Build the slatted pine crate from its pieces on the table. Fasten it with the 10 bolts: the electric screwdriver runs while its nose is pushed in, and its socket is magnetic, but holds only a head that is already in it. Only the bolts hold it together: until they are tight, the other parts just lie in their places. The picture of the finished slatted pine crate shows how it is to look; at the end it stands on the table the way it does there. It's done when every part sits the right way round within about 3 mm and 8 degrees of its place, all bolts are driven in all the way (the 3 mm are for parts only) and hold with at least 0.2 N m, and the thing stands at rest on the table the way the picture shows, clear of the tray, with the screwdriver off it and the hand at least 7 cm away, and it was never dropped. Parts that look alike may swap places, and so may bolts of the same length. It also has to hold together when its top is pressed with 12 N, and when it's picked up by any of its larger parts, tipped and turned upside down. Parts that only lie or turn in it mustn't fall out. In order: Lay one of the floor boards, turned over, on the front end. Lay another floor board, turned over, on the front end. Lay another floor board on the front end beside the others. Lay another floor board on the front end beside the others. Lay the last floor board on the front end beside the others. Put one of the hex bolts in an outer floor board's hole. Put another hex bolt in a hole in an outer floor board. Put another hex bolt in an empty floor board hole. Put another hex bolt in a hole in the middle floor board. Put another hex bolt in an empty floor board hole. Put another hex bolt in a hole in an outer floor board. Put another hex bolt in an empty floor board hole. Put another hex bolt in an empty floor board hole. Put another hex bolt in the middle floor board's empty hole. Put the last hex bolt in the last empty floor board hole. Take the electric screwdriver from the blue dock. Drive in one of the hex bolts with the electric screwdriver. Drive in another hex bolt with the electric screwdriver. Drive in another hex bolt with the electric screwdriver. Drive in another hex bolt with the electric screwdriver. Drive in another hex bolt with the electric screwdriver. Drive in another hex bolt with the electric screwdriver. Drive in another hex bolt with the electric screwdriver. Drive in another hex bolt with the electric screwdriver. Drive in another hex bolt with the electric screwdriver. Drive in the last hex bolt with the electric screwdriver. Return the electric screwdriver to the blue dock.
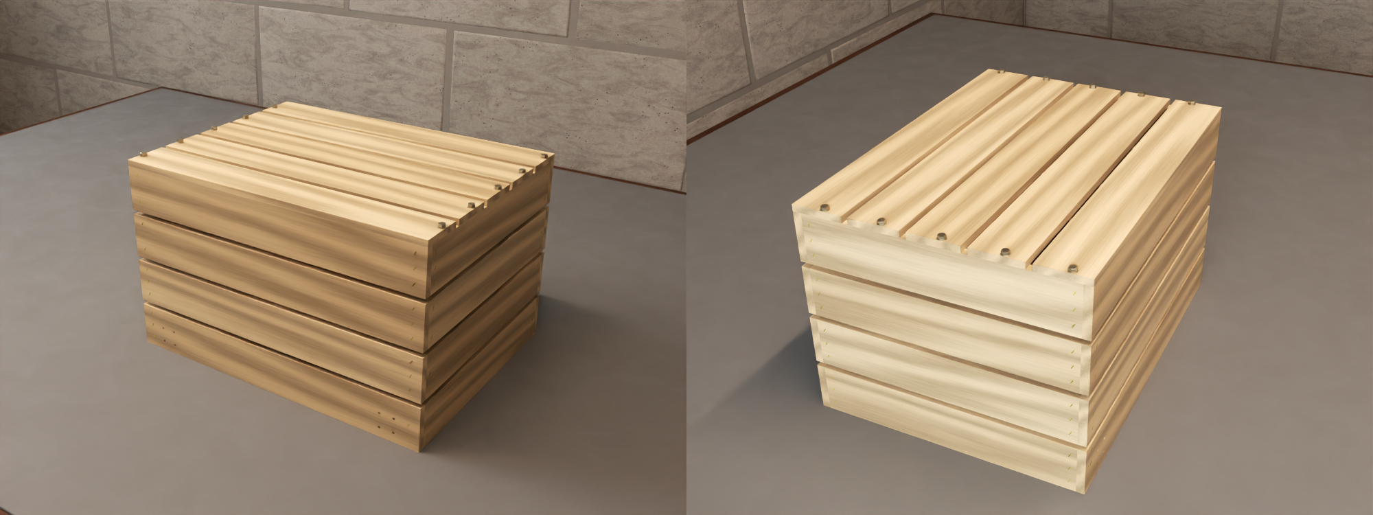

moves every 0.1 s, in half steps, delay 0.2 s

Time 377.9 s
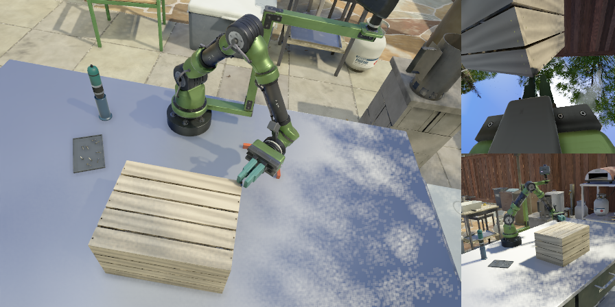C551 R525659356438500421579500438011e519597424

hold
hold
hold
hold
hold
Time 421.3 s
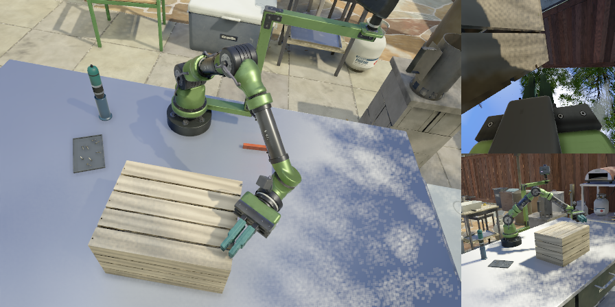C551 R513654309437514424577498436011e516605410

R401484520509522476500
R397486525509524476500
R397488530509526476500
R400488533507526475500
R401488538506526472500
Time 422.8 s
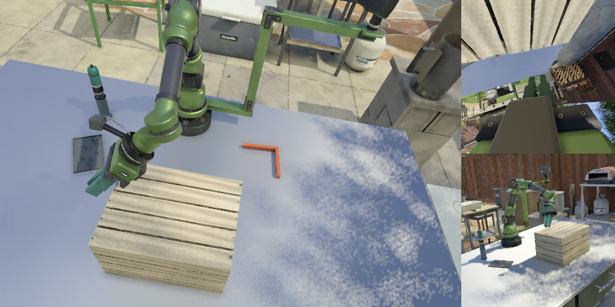C551 R439648339434572479509479403011e482587426

R435546570499530474500
R440548574499530474500
R443548579496530475500
R446546582496530475500
R448544583496530475500
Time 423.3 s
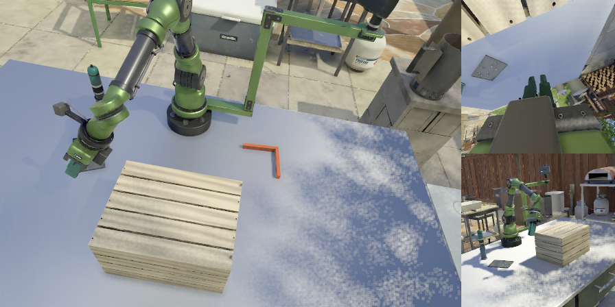C551 R421660358451587494476480405011e475585430

R452546582495530474500
R457546586495532474500
R463548589495532474500
R466550590494530476500
R470552591492530476500
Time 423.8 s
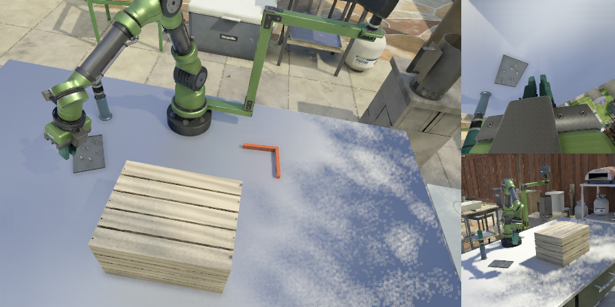C551 R407672381472596501446485417011e468585435

R475552591492530476500e460506521
R480552582493528478500
R484554571494524483500
R490550556494520487500
R495542543497514490500
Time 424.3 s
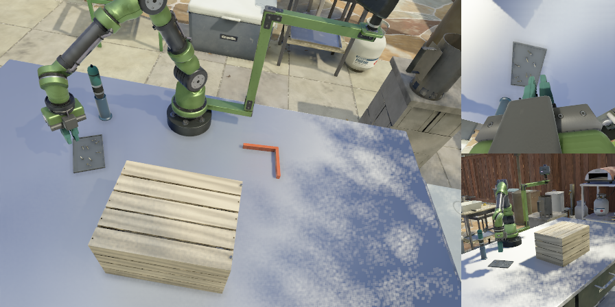C551 R400685403492600500425494434011e458587439

R497532525498508493500
R498524510
R499514502
hold
R500500500
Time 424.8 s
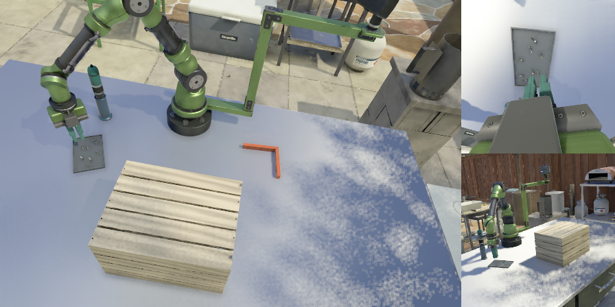C551 R398697414502600496416500446011e451589440

hold
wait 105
R499506504
R496514509500502500500
R492526516500504500500
R489536519500504500500
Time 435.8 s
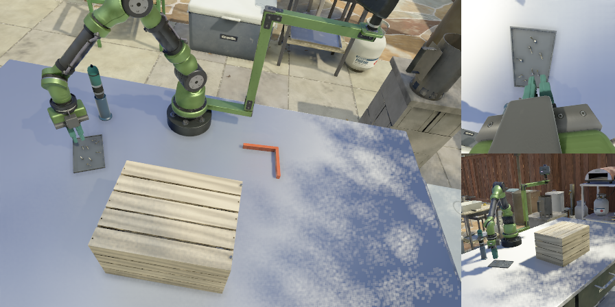C551 R398698414502600496416500445011e451590440

R491538518500504500500
R494532511
R498524506e490510486
R499518502
R500514500
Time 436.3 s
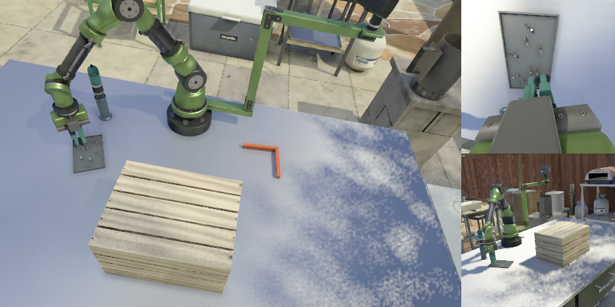C551 R396706419502600496414500448011e445593439

R500512500
R501508498
R501506498
hold
hold
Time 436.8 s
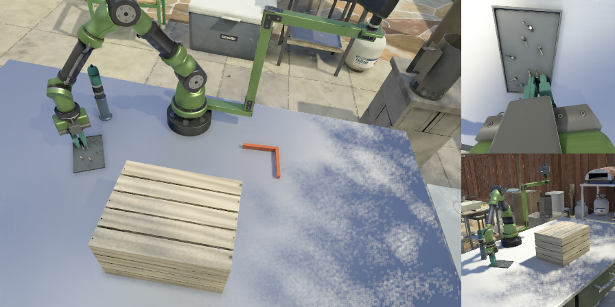C551 R396710419502600496415500448011e444595437

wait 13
R500502500500500500489
hold
hold
hold
hold
hold
